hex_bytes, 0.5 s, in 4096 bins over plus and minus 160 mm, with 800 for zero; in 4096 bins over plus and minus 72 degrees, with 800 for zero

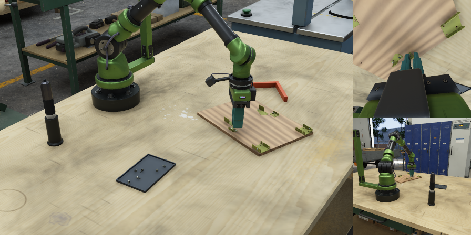R 171 700 1238, -3 100 0, 4 0 -100, 11. Camera 1503, -1 48 88, 100 2 0

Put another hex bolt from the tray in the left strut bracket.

4B4B6C72B7FD8828A2E1C
